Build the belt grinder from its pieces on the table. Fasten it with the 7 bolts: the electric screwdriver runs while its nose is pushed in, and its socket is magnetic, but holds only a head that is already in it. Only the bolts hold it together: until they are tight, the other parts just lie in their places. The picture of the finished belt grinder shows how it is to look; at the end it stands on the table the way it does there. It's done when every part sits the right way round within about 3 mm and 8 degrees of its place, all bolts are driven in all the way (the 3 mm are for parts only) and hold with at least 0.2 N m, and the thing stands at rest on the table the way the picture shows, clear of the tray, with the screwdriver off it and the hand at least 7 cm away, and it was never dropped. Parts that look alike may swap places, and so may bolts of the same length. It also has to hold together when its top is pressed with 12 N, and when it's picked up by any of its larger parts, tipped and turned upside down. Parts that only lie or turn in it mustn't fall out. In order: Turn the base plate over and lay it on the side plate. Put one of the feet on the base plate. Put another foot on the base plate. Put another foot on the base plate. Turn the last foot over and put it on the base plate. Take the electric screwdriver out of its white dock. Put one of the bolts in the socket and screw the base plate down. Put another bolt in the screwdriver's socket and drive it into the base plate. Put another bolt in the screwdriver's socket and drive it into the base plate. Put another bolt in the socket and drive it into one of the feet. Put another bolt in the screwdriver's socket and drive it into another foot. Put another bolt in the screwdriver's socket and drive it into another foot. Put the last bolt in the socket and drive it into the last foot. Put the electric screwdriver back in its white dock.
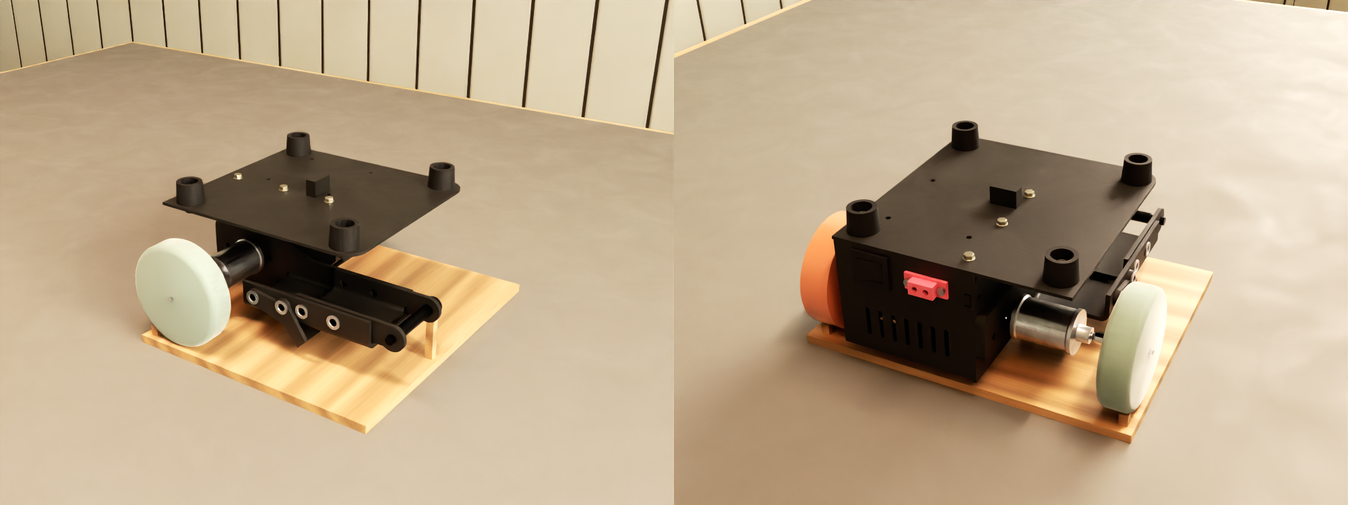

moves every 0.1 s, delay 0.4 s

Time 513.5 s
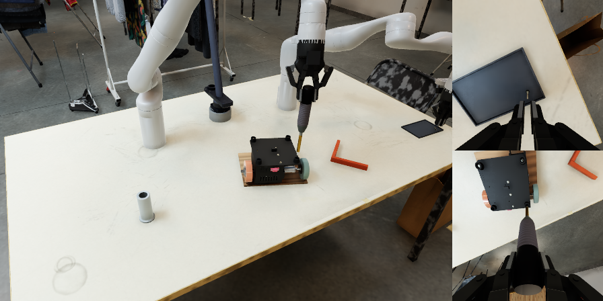C535 R561611477501594465600499499033e482536509 L728685566500600501600500502009e652586556

hold
hold
hold
hold
hold
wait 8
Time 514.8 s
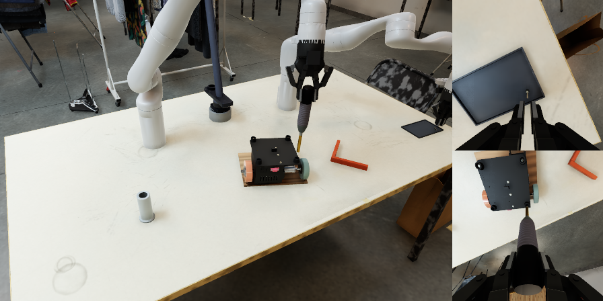C535 R561611477501594465600499499033e482536509 L728685565500600501600500501009e652586556

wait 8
L500501501
L500502502
L499504503
L499505504
L500505504
L500505503
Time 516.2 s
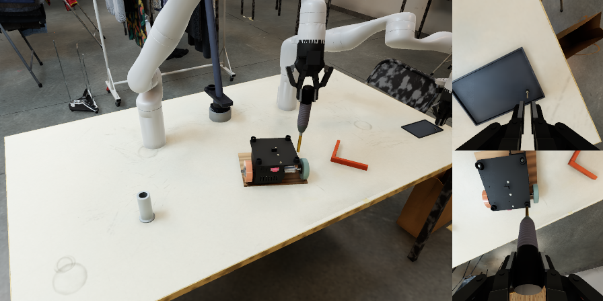C535 R561611477501594465600499499033e482536509 L728685566500600501600500501009e652586556

L500505503500499500500
L500505503
L500504503
L500505502
L500505501
